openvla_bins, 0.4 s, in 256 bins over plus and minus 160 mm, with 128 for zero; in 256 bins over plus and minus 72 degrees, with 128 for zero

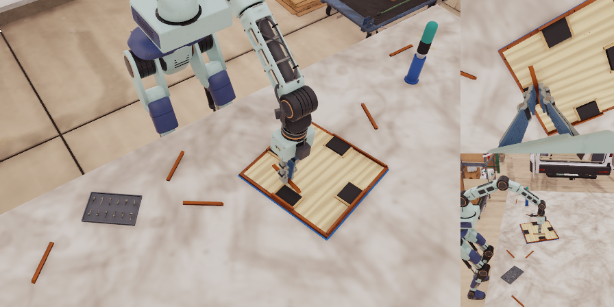R 156 59 1278, 0 62 79, 81 -46 36, 9. Base. Camera 1099, -1 -63 -78

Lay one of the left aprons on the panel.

135 147 119 128 118 114 0 128 128 128
